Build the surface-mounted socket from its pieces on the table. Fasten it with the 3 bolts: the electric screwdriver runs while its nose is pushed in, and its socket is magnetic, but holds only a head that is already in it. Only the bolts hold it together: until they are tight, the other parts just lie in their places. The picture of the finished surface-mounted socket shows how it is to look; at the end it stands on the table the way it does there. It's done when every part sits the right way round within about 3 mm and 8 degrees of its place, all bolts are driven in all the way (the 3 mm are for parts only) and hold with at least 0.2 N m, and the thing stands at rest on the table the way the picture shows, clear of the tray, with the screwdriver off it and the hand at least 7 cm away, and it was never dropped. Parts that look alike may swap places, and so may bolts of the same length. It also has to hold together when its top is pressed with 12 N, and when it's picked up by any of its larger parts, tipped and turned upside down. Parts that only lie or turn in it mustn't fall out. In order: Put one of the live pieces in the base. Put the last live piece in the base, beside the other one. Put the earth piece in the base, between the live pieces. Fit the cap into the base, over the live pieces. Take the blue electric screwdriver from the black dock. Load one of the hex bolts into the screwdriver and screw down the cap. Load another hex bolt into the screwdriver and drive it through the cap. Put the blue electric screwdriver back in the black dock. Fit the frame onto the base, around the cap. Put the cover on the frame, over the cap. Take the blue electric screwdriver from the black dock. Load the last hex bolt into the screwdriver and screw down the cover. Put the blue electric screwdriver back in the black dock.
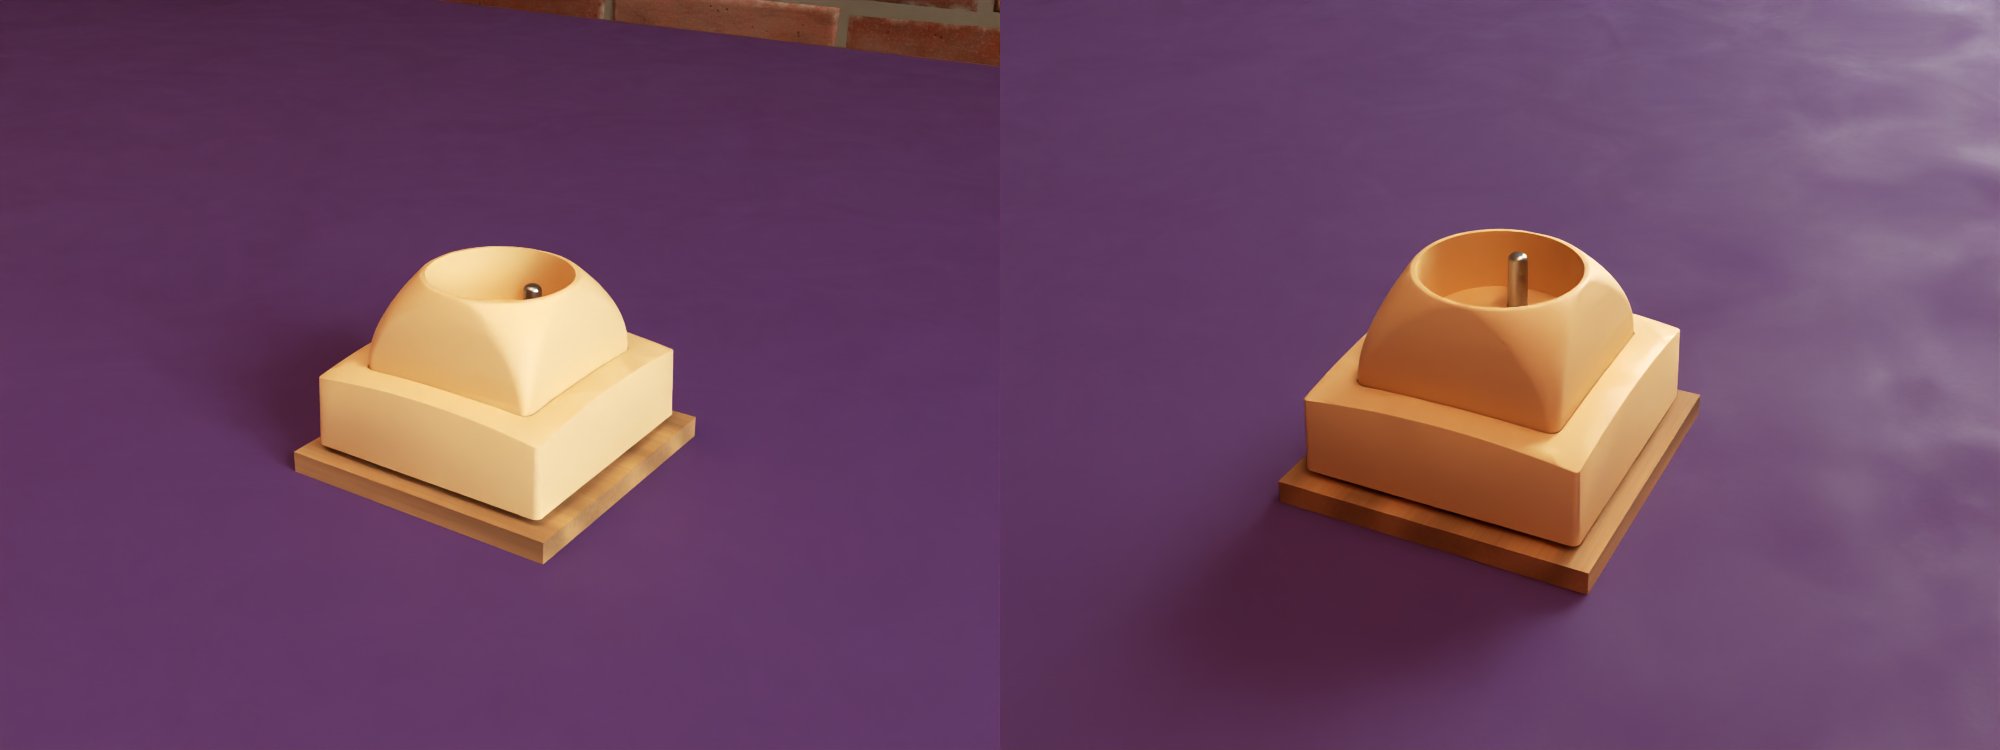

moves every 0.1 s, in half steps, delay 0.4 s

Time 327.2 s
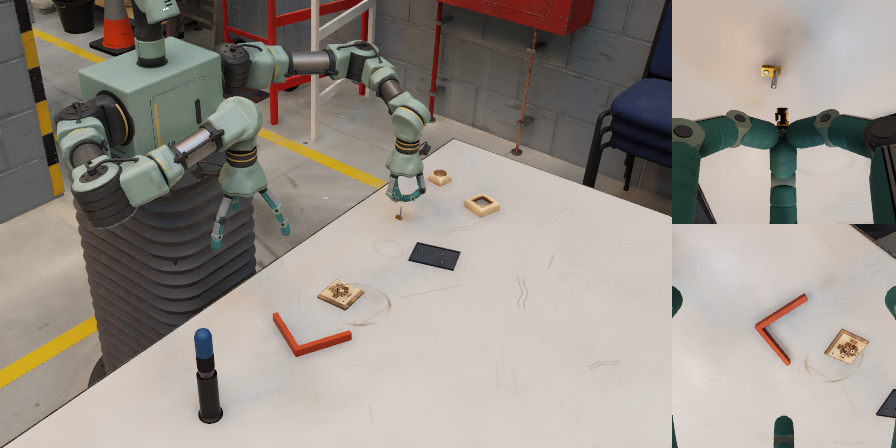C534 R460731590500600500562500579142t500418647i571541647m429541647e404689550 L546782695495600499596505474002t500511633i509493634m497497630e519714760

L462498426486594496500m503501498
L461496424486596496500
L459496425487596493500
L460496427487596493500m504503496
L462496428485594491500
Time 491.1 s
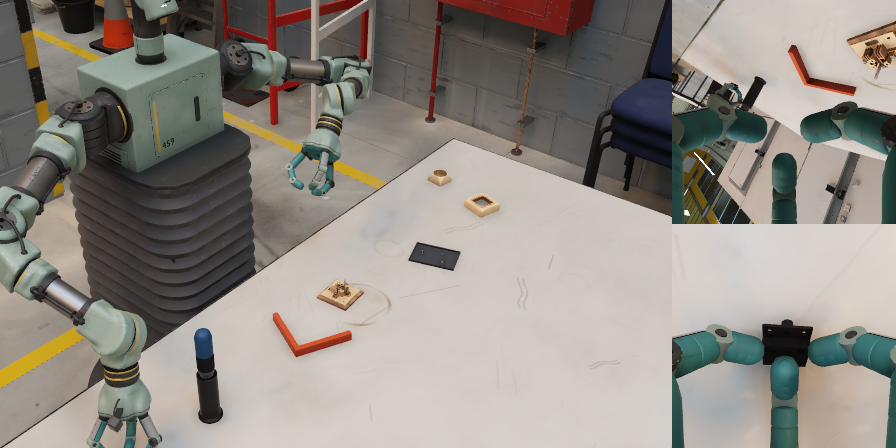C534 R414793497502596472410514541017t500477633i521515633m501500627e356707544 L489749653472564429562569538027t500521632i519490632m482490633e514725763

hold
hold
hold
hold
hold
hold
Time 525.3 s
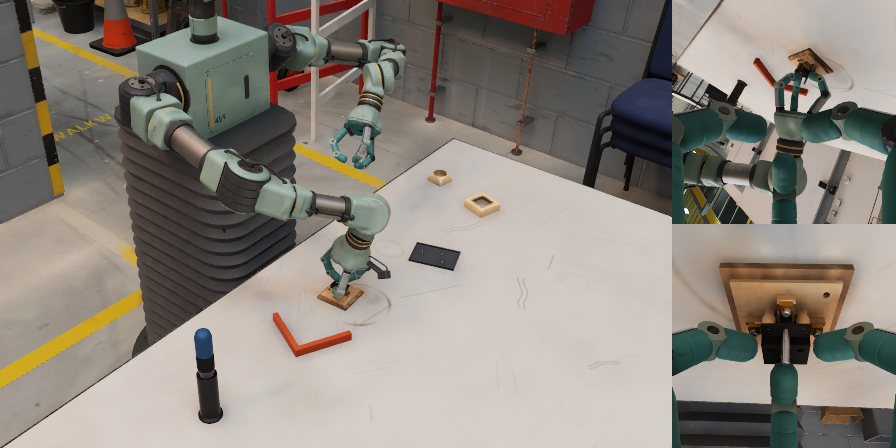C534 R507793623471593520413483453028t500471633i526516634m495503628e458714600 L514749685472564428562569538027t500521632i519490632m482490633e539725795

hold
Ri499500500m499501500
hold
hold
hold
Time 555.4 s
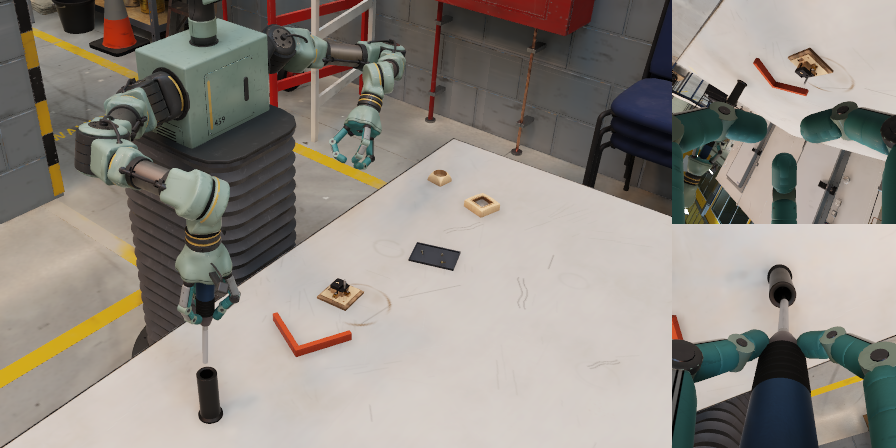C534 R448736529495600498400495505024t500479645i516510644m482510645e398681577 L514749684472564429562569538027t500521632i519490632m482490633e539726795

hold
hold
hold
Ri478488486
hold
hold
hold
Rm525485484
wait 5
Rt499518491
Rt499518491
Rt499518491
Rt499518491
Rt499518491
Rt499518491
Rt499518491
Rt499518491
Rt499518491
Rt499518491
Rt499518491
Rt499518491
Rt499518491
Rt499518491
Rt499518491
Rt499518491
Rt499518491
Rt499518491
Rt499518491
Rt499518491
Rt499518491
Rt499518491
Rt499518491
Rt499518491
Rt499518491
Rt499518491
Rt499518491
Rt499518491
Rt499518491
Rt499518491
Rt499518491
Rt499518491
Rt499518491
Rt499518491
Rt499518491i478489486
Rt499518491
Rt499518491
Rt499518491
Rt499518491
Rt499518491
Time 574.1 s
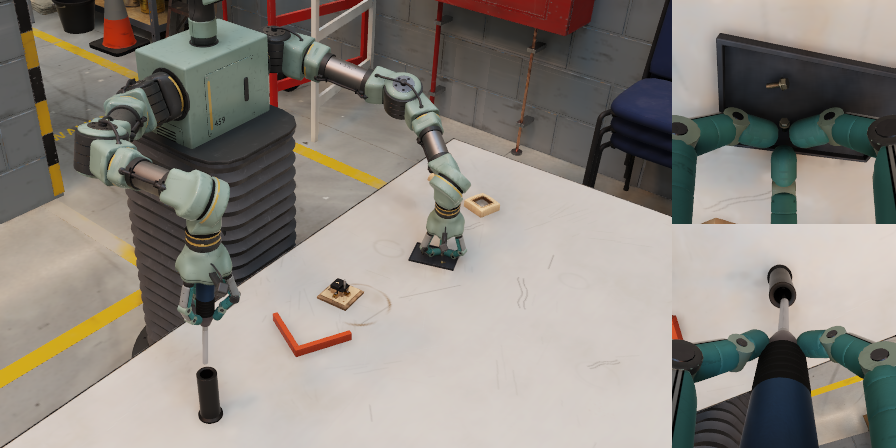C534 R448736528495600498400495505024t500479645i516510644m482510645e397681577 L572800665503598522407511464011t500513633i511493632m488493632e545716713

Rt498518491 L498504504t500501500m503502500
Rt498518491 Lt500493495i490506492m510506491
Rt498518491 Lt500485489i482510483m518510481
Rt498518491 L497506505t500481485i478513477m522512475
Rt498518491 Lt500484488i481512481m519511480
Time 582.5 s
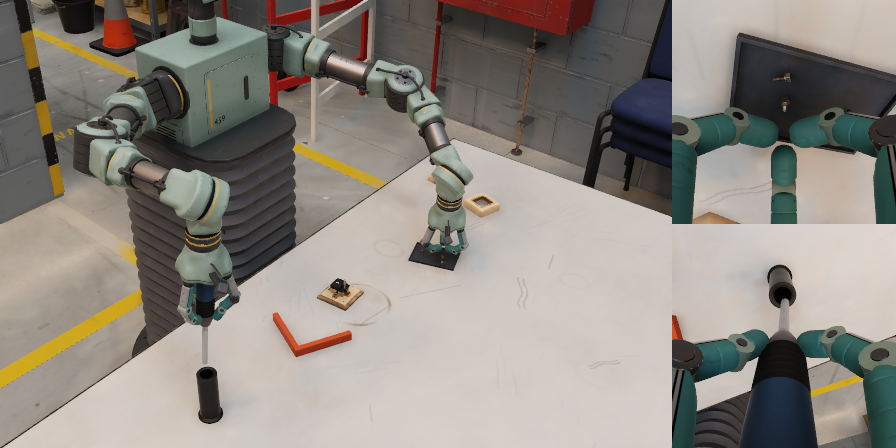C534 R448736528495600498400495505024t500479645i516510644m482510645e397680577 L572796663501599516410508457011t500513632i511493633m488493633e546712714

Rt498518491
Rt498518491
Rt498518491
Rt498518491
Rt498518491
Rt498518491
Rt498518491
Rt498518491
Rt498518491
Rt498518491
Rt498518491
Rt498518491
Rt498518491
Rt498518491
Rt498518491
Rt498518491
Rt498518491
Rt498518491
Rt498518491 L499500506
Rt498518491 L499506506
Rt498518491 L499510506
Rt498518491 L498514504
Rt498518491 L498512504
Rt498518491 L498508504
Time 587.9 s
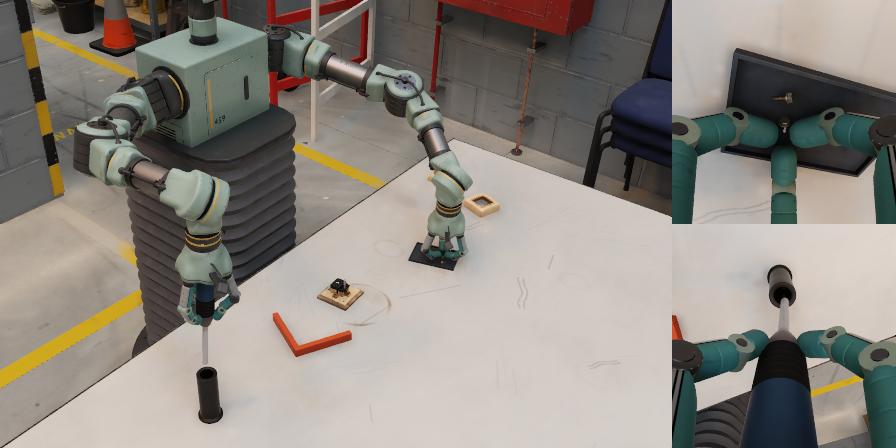C534 R448736528495600498400495505024t500479645i516510644m482510645e397680577 L572800662501599514411507456011t500513632i511493632m488493633e545715715

Rt498518491
Rt498518491 Li501500500
Rt498518491m526484482
Rt498518491 Lt500496500i496502500m504502500
Rt498518491 Lt500495500m504503500
Rt498518491 Li496503500m504503500
Rt498518491 Lt500496501i495503500m505503500
Rt498518491 L497500502t500496501i496503500m505502500
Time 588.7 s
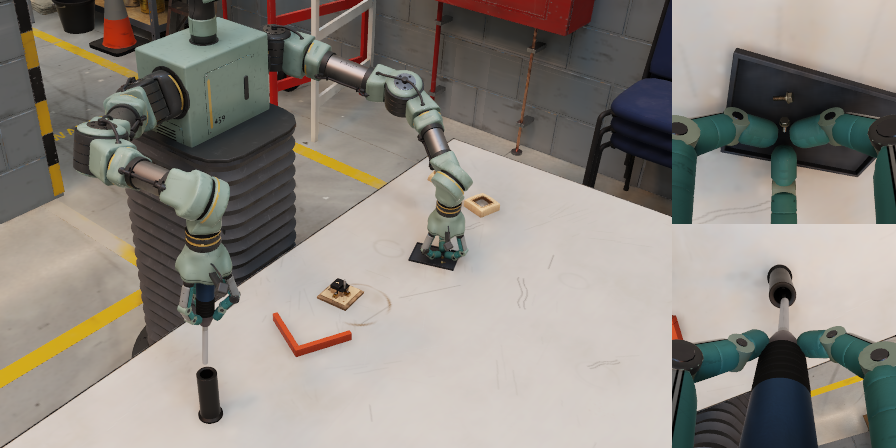C534 R448736528495600498400495505024t500479645i516510644m482510645e397680577 L572800662501599514411507456011t500513632i512493633m488493633e545715715

Rt498518491 Lt500499500i499501499m501501499
Rt498518491 L498500504t500497496i495503495m505503495
Rt498518491 Lt500495496i493504495m507504495
Rt498518491 Li494504496
Rt498518491 Lt500495498
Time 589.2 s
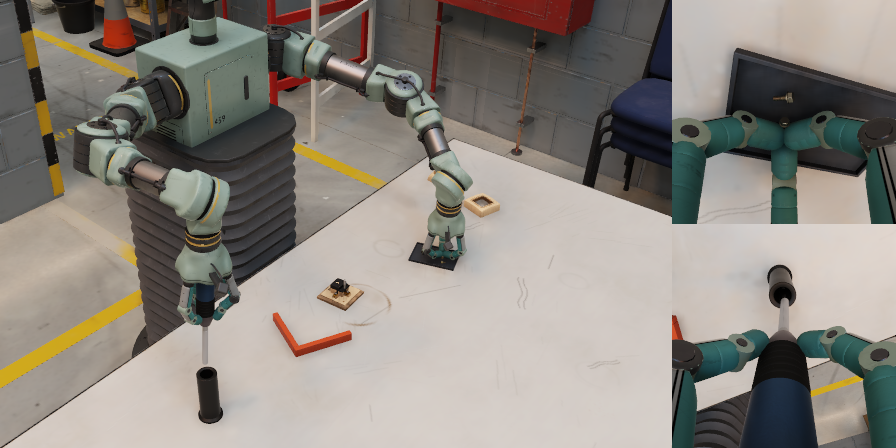C534 R448736528495600498400495505024t500479645i516510644m482510645e397680577 L572800662501599514411507456000t500508633i507496634m493496634e545715715

Rt498518491
Rt498518491
Rt498518491 L498496504
Rt498518491 L498492504
Rt498518491 L498486504
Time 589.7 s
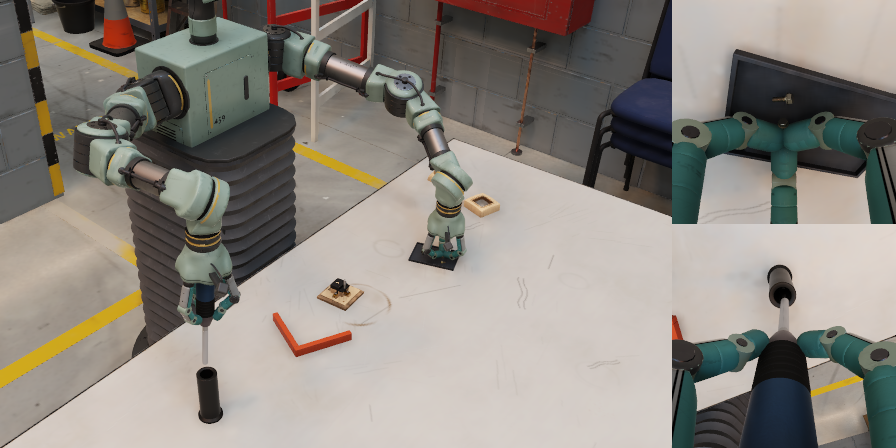C534 R448736528495600498400495505024t500479645i516510644m482510645e397680577 L572800662501599514411507456000t500507633i506496633m494496633e545715714

Rt498518491 L498476504i494505496
Rt498518491 L498470504
Rt498518491 L500472503
Rt498518491 L500480503
Rt498518491
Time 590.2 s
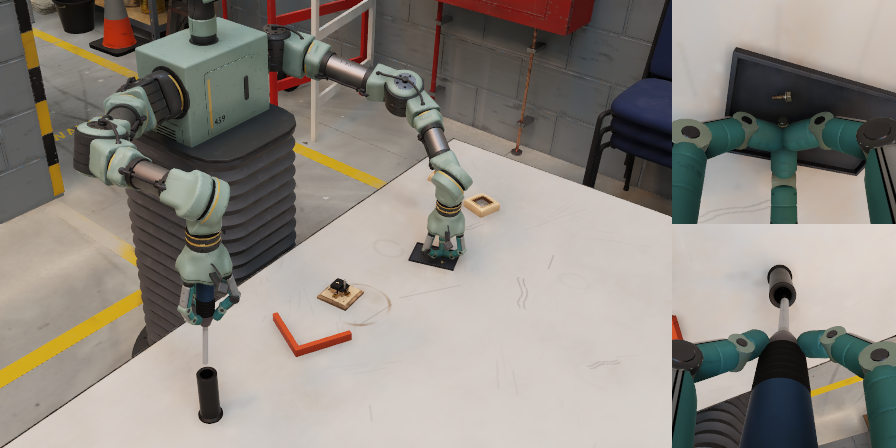C534 R448736528495600498400495505024t500479645i516510644m482510645e397680577 L572800662501599514411507456000t500507633i506495633m494496633e545714715

Rt498518491 Li495505496
Rt498518491
Rt498518491
Rt498518491
Rt498518491
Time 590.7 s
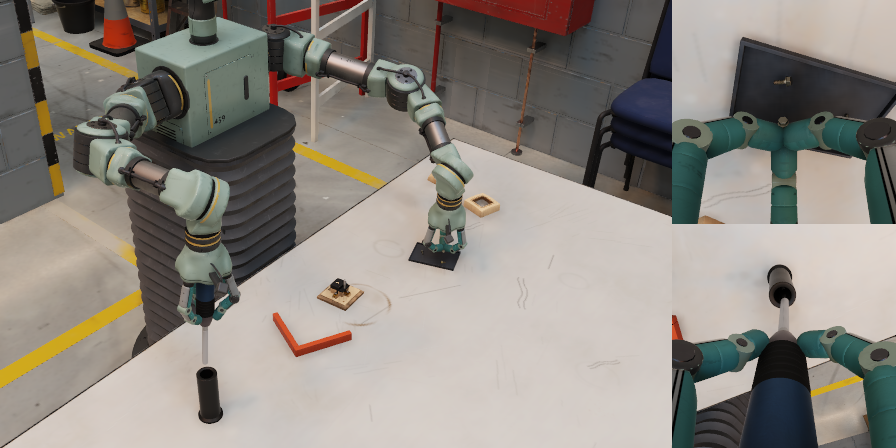C534 R448736528495600498400495505024t500479645i516510644m482510645e397680577 L572795662501599514411507456000t500507633i506496633m494496634e546711716

Rt498518491
Rt498518491
Rt498518491
Rt498518491
Rt498518491
Rt498518491
Rt498518491
Rt498518491
Rt498518491
Rt498518491
Rt498518491
Rt498518491
Rt498518491
Rt498518491 Li495506496
Rt498518491
Rt498518491
Rt498518491
Rt498518491
Rt498518491
Rt498518491
Rt498518491
Rt498518491
Rt498518491
Rt498518491
Rt498518491
Rt498518491
Rt498518491
Rt498518491
Rt498518491
Rt498518491
Rt498518491
Rt498518491
Rt498518491
Rt498518491
Rt498518491
Rt498518491
Rt498518491
Rt498518491
Rt498518491
Rt498518491
Rt498518491
Rt498518491
Rt498518491
Rt498518491
Rt498518491
Rt498518491
Rt498518491 Li496506495
Rt498518491
Rt498518491
Rt498518491
Rt498518491 Li496506496
Rt498518491
Rt498518491
Rt498518491
Rt498518491
Rt498518491
Rt498518491
Rt498518491
Rt498518491
Rt498518491
Rt498518491
Rt498518491
Rt498518491
Rt498518491
Rt498518491
Rt498518491
Rt498518491
Rt498518491
Rt498518491
Rt498518491
Rt498518491
R501494507t498518491m527483481 L497494502
R506492518502500499500t498518491 L495486504498498501500
R515490532t498518491m526484482 L492474503495494504500
R529488556505500496500t498518491 L484464502491484507500
R543486578506500495500t498518491 L473458498483472511500
R555484596508500494500t498518491m527483481 L458464495476458519500
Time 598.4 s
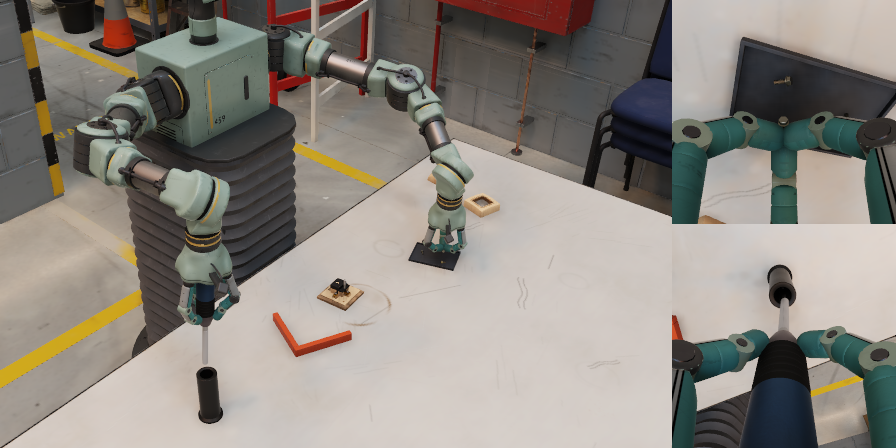C534 R448736528495600498400495505024t500479645i516510644m482510645e397680577 L572795662501599514411507456000t500507633i506496633m494497634e546711716

R561484607509500493500t498518491 L447470494471446525500
R563484613509502493500t498518491 L438478492469440532500
R562484614511502491500t498518491m526483482 L434480491469438535500
R562484614509502493500t498518491 L434482491471438538500
R562484614511500491500t498518491 L434482491475438543500
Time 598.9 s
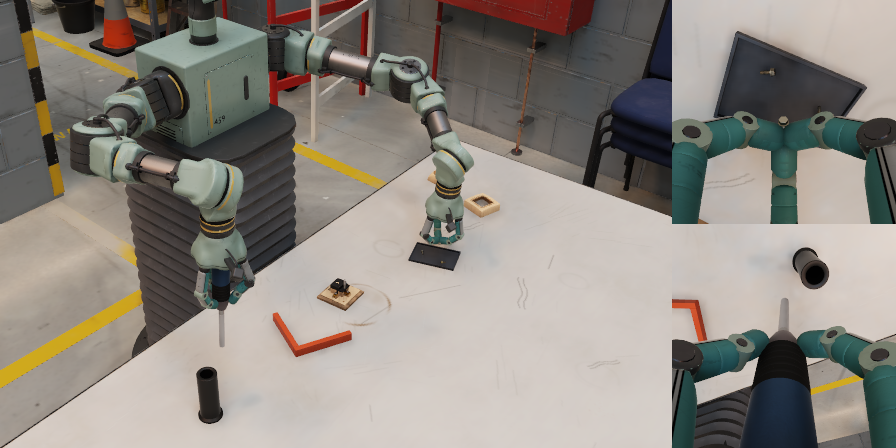C534 R455735540497600502400497505024t500479645i516510644m482510645e396680577 L568789661493600505418497442000t500507633i506496633m494497634e549708723

R563486613509500493500t498518491m527483481 L434484491477440548500
R563484613511500491500t498518491 L434486491478442550500i494504496
R564484615511500491500t498518491 L436486489481446553500
R563484613511500491500t498518491 L436486489483448556500
R563484613509500493500t498518491 L435486488484450561500
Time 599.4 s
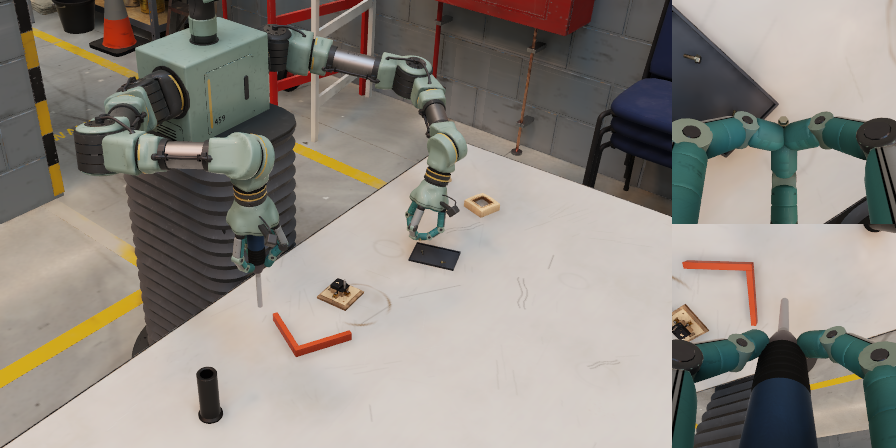C534 R469733565503600509400502506024t500479645i516510644m482510645e399680577 L553785657472593475458465417000t500507633i506496633m494497634e552716740

R562484612509502493500t498518491 L433488489488454563500
R562484612511502491500t498518491 L439488490490460561500
R562486612511500491500t498518491 L445488492490466556500
R562486612511500491500t498518491 L457490493493474543500
R560484613509500493500t498518491 L468492495495484529500
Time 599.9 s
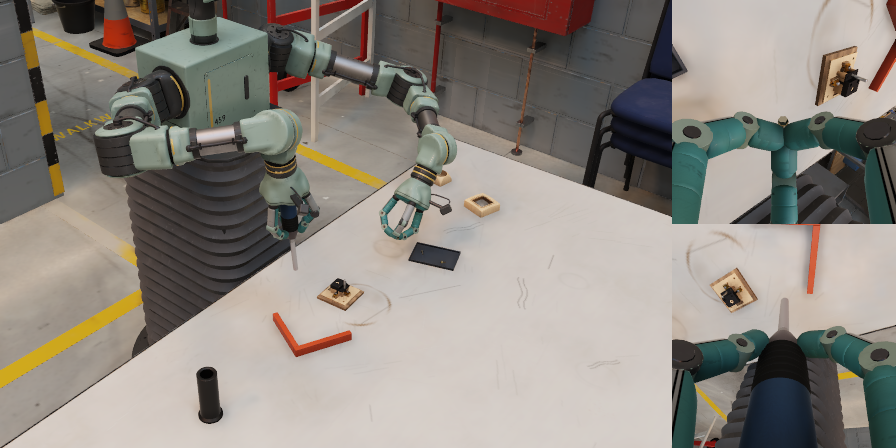C534 R484730590509598516401508506024t500479645i516510644m482510645e409681578 L538781654454572448513447416000t500507633i506496633m494497634e550729753

R562484612509500493500t498518491 L483494498498492517500
R561486610509500493500t498518491
R557492602509500493500t498518491
R552500592509502493500t498518491
R540514570t498518491
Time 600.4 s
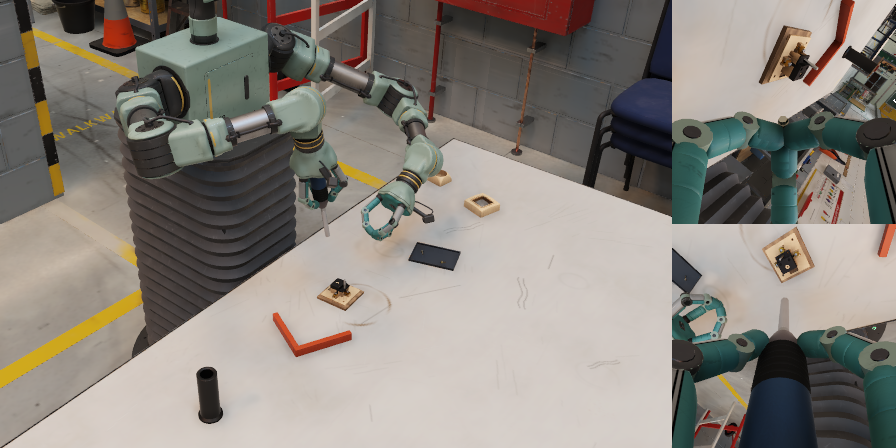C534 R498728615515596523401513508024t500479645i516510644m482510645e423682581 L527779651446549432552455427000t500507633i506496633m494497634e545740760

R528526552505500496500t498518491
R516536533t498518491
R509538521t498518491
R503530510t498518491
R501520507t498518491
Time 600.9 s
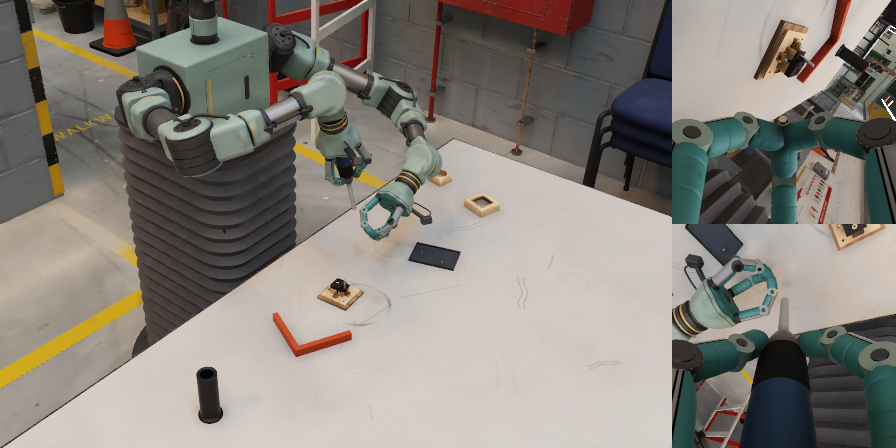C534 R511727636519594529402517509024t500479645i516510644m482510645e439685587 L527779651445547431554457428000t500507633i506496633m494497634e544741760

Rt498518491i482490489m526484481
R497502502t498518491
Rt498518491
Rt498518491
Rt498518491i481490489
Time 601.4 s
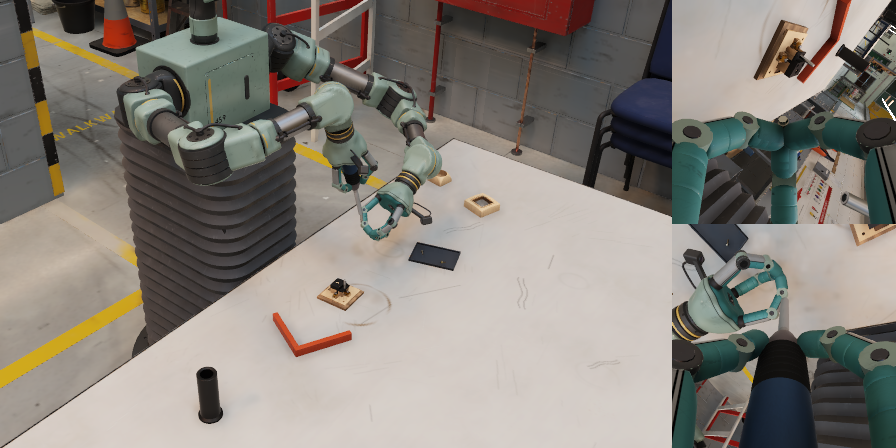C534 R514735641520593530402518509024t500479645i516510644m482510645e443690588 L526779651445547431554456428000t500507633i506496633m494497634e544741760

Rt498518491
Rt498518491
Rt498518491m526483482
Rt498518491
Rt498518491
Rt498518491
Rt498518491
Rt498518491
Rt498518491
Rt498518491
Rt498518491
Rt498518491
Rt498518491
Rt498518491
Rt498518491m525483482
Rt498518491
Rt498518491
Rt498518491
Rt498518491
Rt498518491
Rt498518491
Rt498518491i481491489
Rt498518491
Rt498518491
Rt498518491
Rt498518491
Rt498518491
Rt498518491
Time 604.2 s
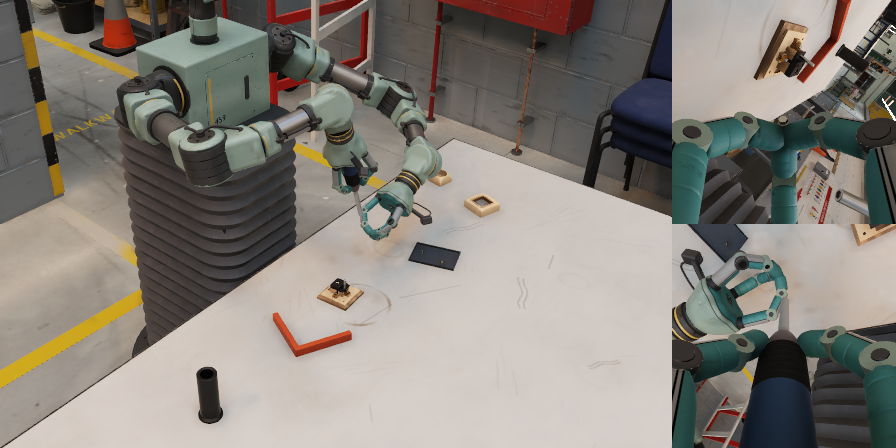C534 R514736642520593530402518509024t500479645i517510644m483510645e443691588 L526779651445547431554456428000t500507633i506496633m494497634e544741760

R497496500t498518491 L497496500495504494500
R499496498499502498500t498518491 L497496500488510484500
R501498494t498518491 L496498501474522467500
R502498493500504500500t498518491i481490489 L496498501459534448500
R505498491t498518491 L494498499446546431500
R507500489501504502500t498518491 L496498498436556418500
R507504492t498518491 L496498498431560412500
R506508495500502500500t498518491 L497496500428562411500
R504512499t498518491 L497498500427562410500
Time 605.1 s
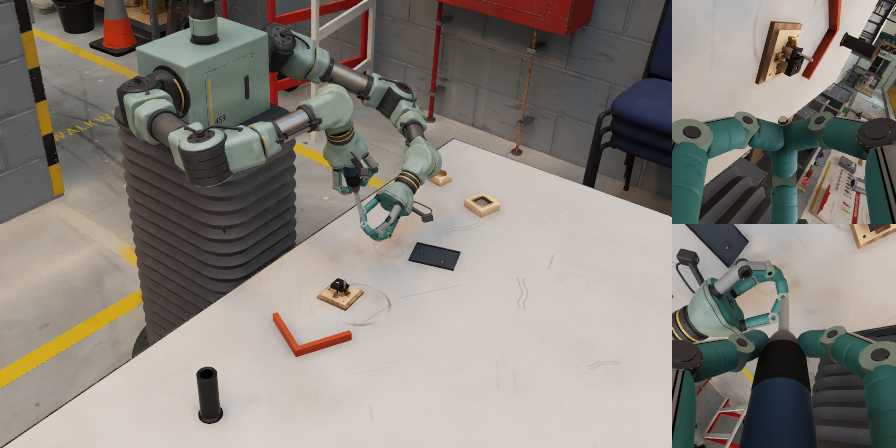C534 R515736641520593530402518510024t500479645i517510644m483510645e443691588 L526779651445547431537439430000t500507633i506496633m494497634e544742761

R505518503t498518491 L497496500427562410500
R503522508t498518491 L497498500431558412500
R502524509500502500500t498518491 L497496500436554418500
R501520507t498518491 L497498500447544432500i494504495
R499514506t498518491 L496498501461534450500t500495496m507504494
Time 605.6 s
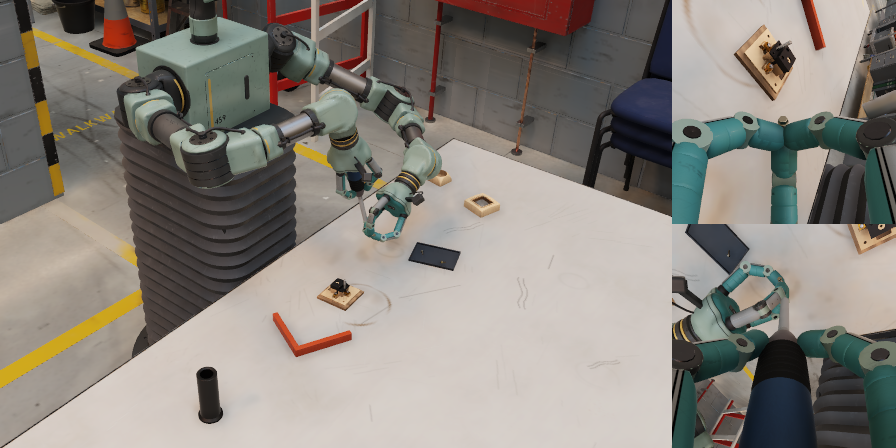C534 R517738639520593530402517512024t500479645i517510644m483510645e444692588 L526779651445546431461412472000t500507633i506496633m494497634e543745760

Rt498518491 L496498501477522470500t500494496i493505494m508504494
Rt498518491 L497496500489510486500i492505493m509505493
Rt498518491 Lt500493495i491506493
Rt498518491 L497496500499500498500m510506492
Rt498518491 Lt500492495i490507492
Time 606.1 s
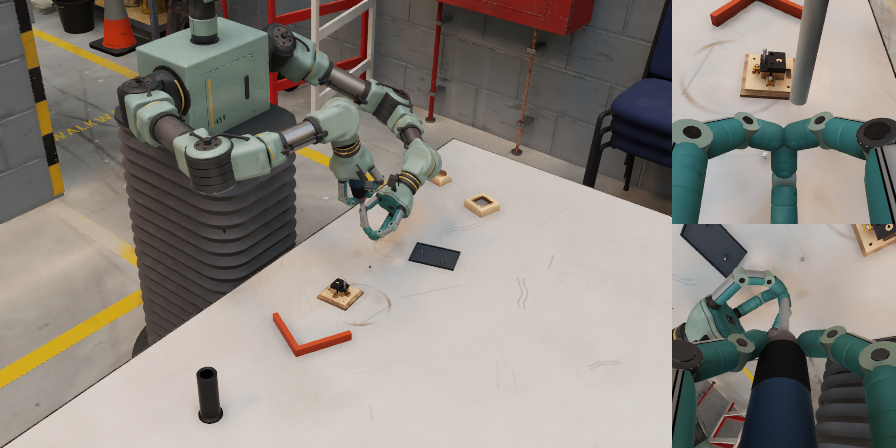C534 R518743641520593530402517513024t500479645i517510644m483510645e445695589 L526779651445547431419449530000t500507633i506496633m494497634e542747760

Rt498518491 Lt500492494i490507491m511506491
Rt498518491 Lt500491494i489508491m512507490
Rt498518491 Lt500491493i488508490m512507489
Rt498518491 Lt500490493i488508489m513507489
Rt498518491 Lt500490492i487509488m514508488
Rt498518491 Lt500489492m514508487
Rt498518491 Li486510488m515508487
Rt498518491 Lt500489492i486508487m516508487
Rt498518491 Li485509487m516509486
Rt498518491 Lt500488491i485509486m517509485
Rt498518491 Li484509485m517509484
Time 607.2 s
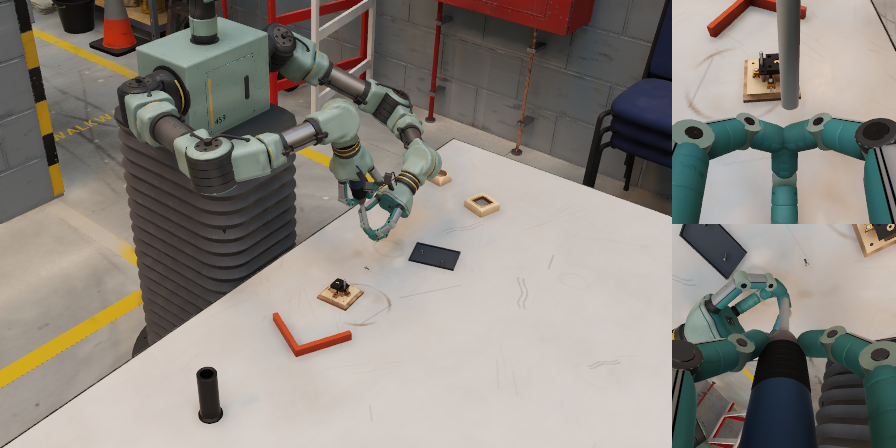C534 R518744641521593530402517513024t500479645i517510644m483510645e445695589 L526779650445547431418456536000t500505632i504497632m494497633e542747760

Rt498518491 Lt500487490i483510484m518510484
Rt498518491 Lm519510483
Rt498518491 Lt500486489i482510483m519510482
Rt498518491 Li482511482m520511481
Rt498518491 Lt500485488i481511481
Rt498518491 Lm521512480
Rt498518491 Lt500485487i480512480m521512479
Rt498518491 Lt500484487i480512479m522512478
Rt498518491 Lt500484486i479512478m522512477
Rt498518491 Lt500483486i479512477m523513477
Rt498518491 Lt500483485i478513476m523513476
Rt498518491 Lm524513475
Rt498518491 Lt500482484i477513475m524514474
Rt498518491 Li477514474m525514474
Rt498518491
Rt498518491
Rt498518491
Rt498518491
Rt498518491
Rt498518491
Rt498518491
Rt498518491
Rt498518491
Rt498518491
Rt498518491
Rt498518491
Rt498518491
Rt498518491
Rt498518491
Rt498518491
Rt498518491
Rt498518491
Rt498518491
Rt498518491
Rt498518491
Rt498518491
Rt498518491
Rt498518491
Rt498518491
Rt498518491
Rt498518491
Rt498518491
Rt498518491
Rt498518491
Rt498518491
Rt498518491
Rt498518491
Rt498518491
Rt498518491
Rt498518491m524483483
Rt498518491
Rt498518491
Rt498518491
Rt498518491
Rt498518491
Rt498518491
Rt498518491
Rt498518491
Rt498518491
Rt498518491
Rt498518491
Rt498518491
Rt498518491
Rt498518491
Rt498518491
Rt498518491
Rt498518491
Rt498518491
Rt498518491
Rt498518491
Rt498518491
Rt498518491
Rt498518491
Rt498518491
Rt498518491
Rt498518491
Rt498518491
Rt498518491
Rt498518491
Rt498518491
Rt498518491
Rt498518491
Rt498518491
Rt498518491
Rt498518491
Rt498518491
Rt498518491m525483483
Rt498518491
Rt498518491
Rt498518491
Rt498518491
Rt498518491
Rt498518491
Rt498518491
Rt498518491
Rt498518491
Rt498518491
Rt498518491
Rt498518491
Rt498518491
Rt498518491
Rt498518491
Rt498518491
Rt498518491
Rt498518491
R490496500t498518491 L498498501501502494500t500483485i478513476m523513476
R476492496t498518490i481489488 L497500500500504487500t500484486i479512478m522512477
R453486491t498518490 L498500497501510472500t500487489i483510483m519510482
R423480486t498518490 L496504495501518456500
R402476482t498518491m525483482 L495504494502526440500t500488491i484509485m517510485
R390476480t498518491 L495508494503534432500t500494495i492505492m510505492
R401478481t498518491 L495508491504538428500t500502499i501500498m501500498
R423482486t498518491 L495510491507542428500t500505500i505498500m497498500
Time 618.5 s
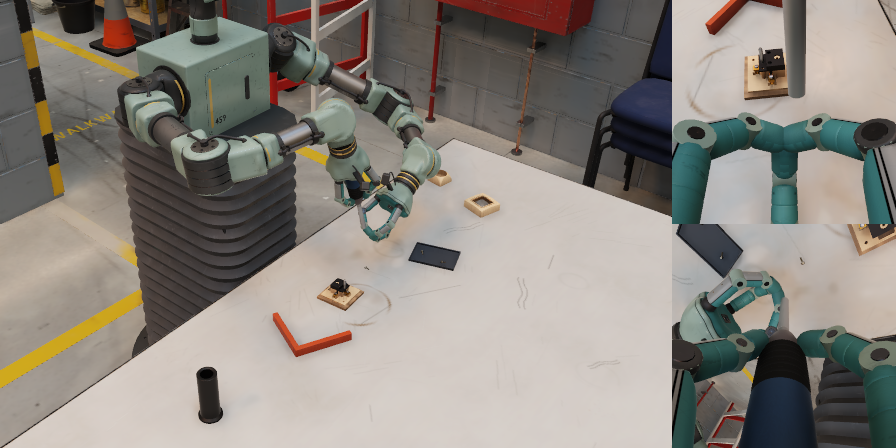C534 R515743640521593530402517513024t500479645i517509644m483510645e442695587 L526779650446550432416461538000t500505632i504497632m494497633e542745759

R454488493t498518491 L497510490511546430500t500505500i504497500
R478492497t498518491 L498512491515550432500m498498500
Rt498518491 L498512491519552437500i502498501m498498500
Rt498518491 L497512492523554439500t500501500i502499500
Rt498518491 L495510491526556442500t500502500m498499500
